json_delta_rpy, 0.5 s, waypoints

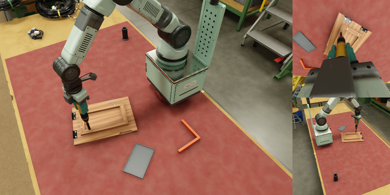R 502 19 963, 0 0 -100, 36 -93 0, 32. Camera 552 655 1690, -33 -57 -76, -86 51 -1

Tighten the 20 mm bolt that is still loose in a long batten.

{"arm": {"position": {"x": 0.1, "y": 0.0, "z": -3.9}, "grip": 0.00}}
